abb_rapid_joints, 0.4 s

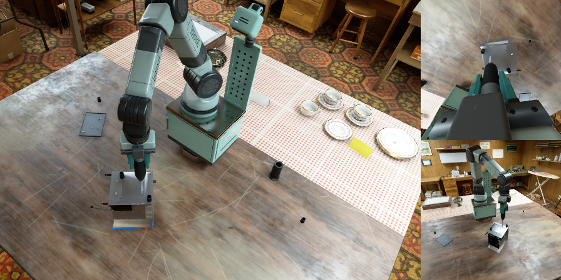R joints 24 22 45 106 -18 59 -17, 426 58 351, 0 0 -100, 71 -71 0, 35. Camera 862 542 1198, -58 -33 -75, -59 80 10
MoveAbsJ [23.7,22.1,44.6,105.9,-18.0,59.4,-16.8], vmax, fine, tool0;
g_MoveTo 34.9;

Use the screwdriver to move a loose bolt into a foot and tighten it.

MoveAbsJ [24.6,19.6,45.5,102.2,-15.5,64.8,-18.9], vmax, fine, tool0;
g_MoveTo 0.0;
